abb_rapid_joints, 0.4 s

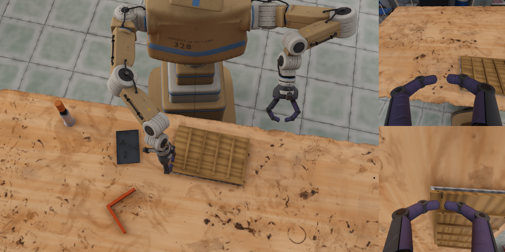R joints 104 7 -114 55 -62 24 -22, 546 -123 40, 11 22 -97, -97 25 -5, 8, tips 0 -12 130, 0 12 130. L joints 143 56 -113 138 -70 -16 -105, 458 298 232, 74 -6 -67, -9 -100 0, 17, tips 0 17 130, 0 -16 130. Torso joints 371. Base. Camera 1052 -116 1742, -37 4 -93, 5 100 2
T_ROB_R: MoveAbsJ [104.2,6.9,-113.7,54.6,-61.9,24.1,-22.1], vmax, fine, tool0;
T_ROB_R: g_MoveTo 7.6;
T_ROB_R: Set_thumb [0.0,-12.3,130.4];
T_ROB_R: Set_index [0.0,11.9,130.4];
T_ROB_L: MoveAbsJ [142.9,55.5,-113.4,137.6,-70.1,-15.6,-104.9], vmax, fine, tool0;
T_ROB_L: g_MoveTo 16.6;
T_ROB_L: Set_thumb [0.0,16.9,130.3];
T_ROB_L: Set_index [0.0,-16.3,130.1];
Set_torso [371.3];
Set_base [0.0,0.0,0.0];

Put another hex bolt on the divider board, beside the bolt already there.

T_ROB_R: MoveAbsJ [105.4,6.6,-113.6,54.2,-63.0,25.2,-22.3], vmax, fine, tool0;
T_ROB_R: g_MoveTo 8.9;
T_ROB_R: Set_thumb [0.0,-12.9,130.4];
T_ROB_R: Set_index [0.0,12.1,130.4];
T_ROB_L: Set_thumb [0.0,17.0,130.3];
T_ROB_L: Set_index [0.0,-15.8,130.0];
